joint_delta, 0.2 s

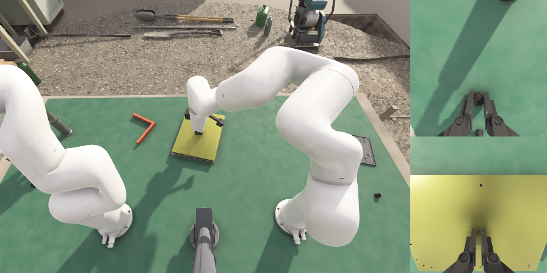R joints 69 23 -26 120 16 40 136, 428 16 57, 0 0 -100, -97 25 0, 7. L joints -13 19 -42 136 24 32 -75, 298 691 34, 0 0 -100, -1 -100 0, 17. Camera -90 -1 795, 55 -1 -84, -2 -100 0

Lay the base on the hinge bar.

R500500501502501498499493 L500500500500500500500483
